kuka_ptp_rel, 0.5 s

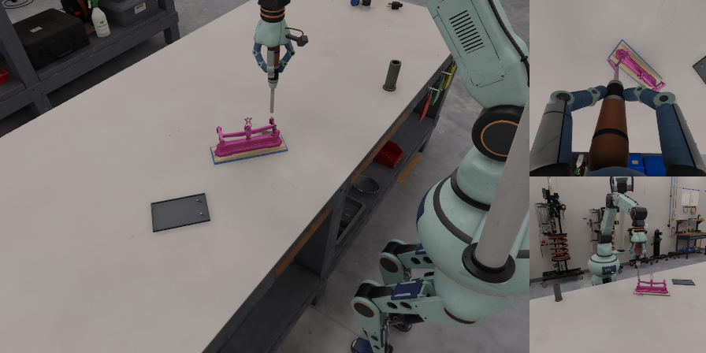R joints -1 27 81 0 62 -61, 548 7 247, 1 0 -100, 47 88 0, 22, tips 0 -25 144, 15 7 142, -15 7 142. Torso joints 253. Base. Camera -11 782 836, 41 -55 -73, -80 -60 -1

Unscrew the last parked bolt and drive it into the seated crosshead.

PTP_REL {A1 0.13, A2 0.17, A3 -0.02, A4 0.07, A5 -0.28, A6 36.65}
GRIP(7.4)
